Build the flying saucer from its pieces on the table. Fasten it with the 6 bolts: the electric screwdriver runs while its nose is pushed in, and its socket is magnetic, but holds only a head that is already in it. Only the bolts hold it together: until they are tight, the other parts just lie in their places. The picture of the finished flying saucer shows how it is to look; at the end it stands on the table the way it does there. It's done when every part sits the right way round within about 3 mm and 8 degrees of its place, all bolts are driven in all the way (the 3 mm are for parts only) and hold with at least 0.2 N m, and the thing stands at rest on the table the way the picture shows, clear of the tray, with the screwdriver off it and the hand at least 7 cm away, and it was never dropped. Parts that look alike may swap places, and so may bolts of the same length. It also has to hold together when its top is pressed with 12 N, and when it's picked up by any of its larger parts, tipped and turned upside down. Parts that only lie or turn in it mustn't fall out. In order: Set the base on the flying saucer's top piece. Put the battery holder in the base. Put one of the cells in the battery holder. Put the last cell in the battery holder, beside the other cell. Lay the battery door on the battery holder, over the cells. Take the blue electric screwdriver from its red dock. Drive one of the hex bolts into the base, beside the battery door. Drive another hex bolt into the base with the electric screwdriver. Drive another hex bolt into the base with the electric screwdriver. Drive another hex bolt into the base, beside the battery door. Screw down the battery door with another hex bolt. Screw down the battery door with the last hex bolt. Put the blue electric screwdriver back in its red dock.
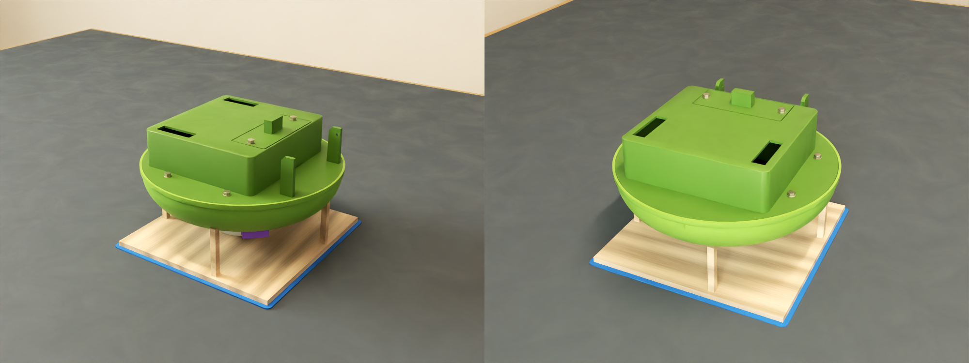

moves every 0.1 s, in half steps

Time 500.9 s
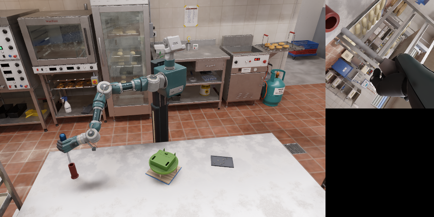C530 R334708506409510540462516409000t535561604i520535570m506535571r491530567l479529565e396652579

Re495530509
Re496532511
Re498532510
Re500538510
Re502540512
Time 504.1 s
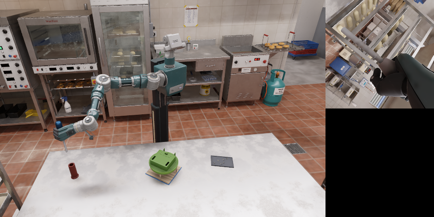C530 R334685506409510540462516409000t535562603i520536571m506532568r492528564l479528565e394641585

R501482502
R501494502m500512485
Rl500511482
Rm499512486r498515488
Ri501510486
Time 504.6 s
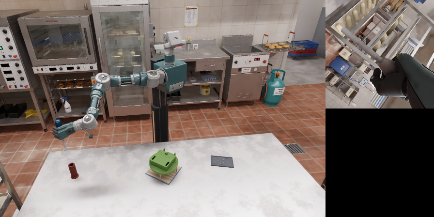C530 R334683506409510540462516409000t535562603i520536571m505532568r492528564l479529565e394640585

Rm499512487
Rm500512487r498515488
Rr498515489
Rm500512487
Rm500512488
Rr498515489
hold
Rm500513488r498515490
R507498502
R520498502501494494500i502510485m500513489
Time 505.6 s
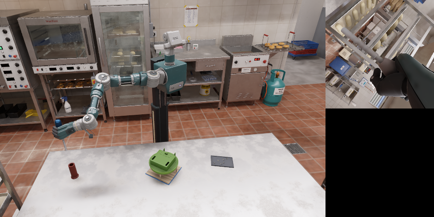C530 R334683506409510540462516409000t535562603i520536571m506533569r491529565l479529565e394640585

R537498504502490490500
R558500507501484486500
R574504509503480485500r498515490
R586508510504480483500m499513489
R591508510504482483500
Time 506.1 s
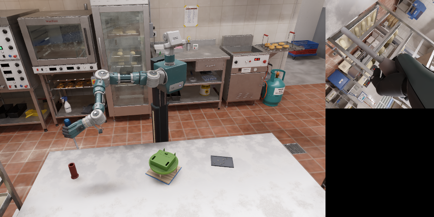C530 R349685507406519527477522405000t535562603i520536571m506533570r491529565l479529565e392636593

R594506510503484485500i501509485
R597504511503484487500e497504513
R598506512503486487500i501509484l499510481
R600508511503486487500
R600508511503486487500r497515490
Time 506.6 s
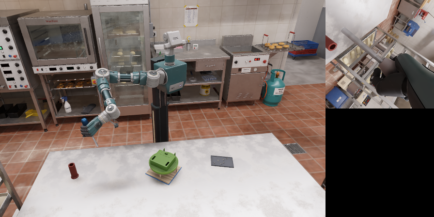C530 R374687509405529514494526404000t535562603i520536571m505533570r491529565l479529565e391636597

R603506511503486487500m500513489
R601506513505488488500i500509484e502512483
R601506513504488489500
R600508511503488487500
R601510510503488487500r498515491
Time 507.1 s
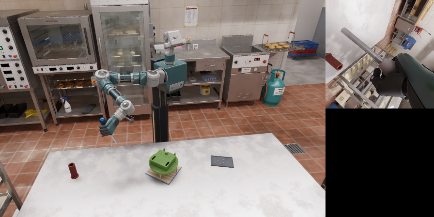C530 R399690511407538503509529405000t535562603i520536571m505534570r491529565l479529565e392637593

R603510508504488489500
R603512508504486489500
R604510510504486489500l500510481e515522452
R605510512503488487500i501509483m500513490
R604510513503488487500
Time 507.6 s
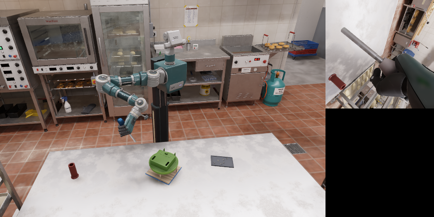C530 R426693513412546493523530407000t535562603i520536571m505534570r491530566l479529565e396642581

R602514514502488490500r499515490
R605514514502488490500
R607514513504488489500
R608512515504488489500
R606512516504486489500
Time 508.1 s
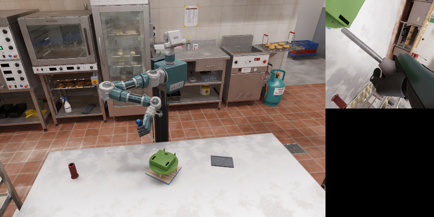C530 R453698516417554485536530412000t535562603i520536571m505534570r491530566l479529565e406647562

R608512515503486487500
R607514513503488487500
R605518512502488490500
R604520513502488490500
R605518514504486489500l500510480
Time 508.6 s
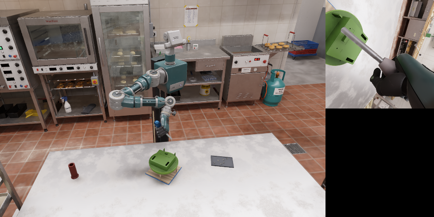C530 R481703518425561477549528417000t535562603i520536571m506534570r491530566l479529565e425654544

R605516514503486487500i501509483
R608514515503486487500r498515490
R610514513504486489500e585518461
R611514512504486489500
R610514511503486487500
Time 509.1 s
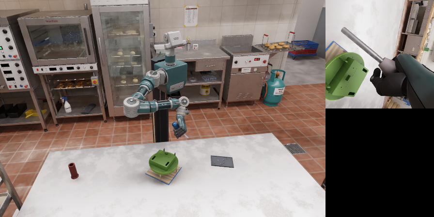C530 R510708521434569470561526425000t535562603i520536571m506534570r491530566l479529565e448660533

R607518513503486487500
R605522514503486487500
R607524513503486487500r497514490e579518492
R611526512503486487500i501509482
R610528511503486487500m500512489
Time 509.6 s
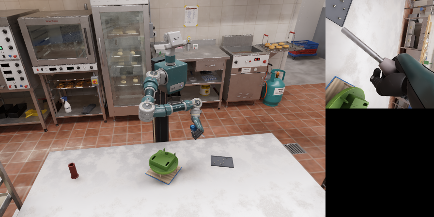C530 R539714523444575465572522434000t535562603i520536571m506534570r491530566l479529565e470666530

R607530510503484487500
R604530510501484486500
R603532511503484485500e564518512
R600536511503484485500
R596544509504482486500m500513490r499515490
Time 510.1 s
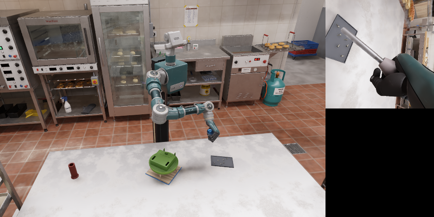C530 R564722525456581461581516443000t535562603i520536570m506534570r491530566l479529565e488671532

R590554506504482486500i501509483
R583558504503482485500
R568550504501484486500
R547536503501488489500
R524516504e511504507
